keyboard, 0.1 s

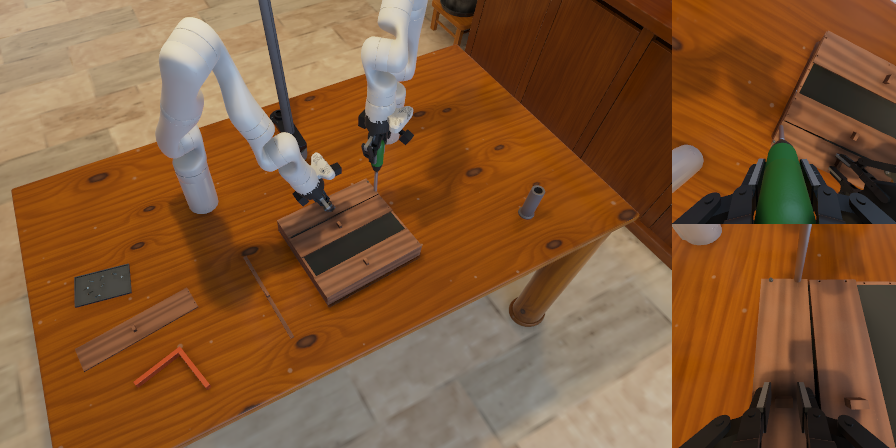R -22 1120 871, 36 91 22, 52 0 -85, 27. L 118 980 936, 2 100 -1, -54 0 -84, 38. Camera 1966, 0 82 58, 100 -1 0

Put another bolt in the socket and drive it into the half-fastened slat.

L> x38
